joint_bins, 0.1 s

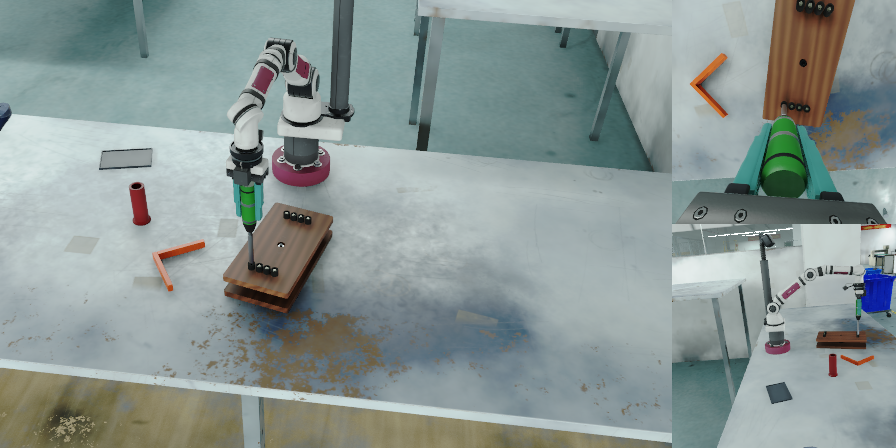R joints 5 47 49 -31 101 -26, 520 -41 229, 0 0 -100, 17 99 0, 33. Camera 1758 244 1191, -79 -6 -62, -11 99 4

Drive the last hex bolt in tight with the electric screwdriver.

128 128 129 129 127 129 0
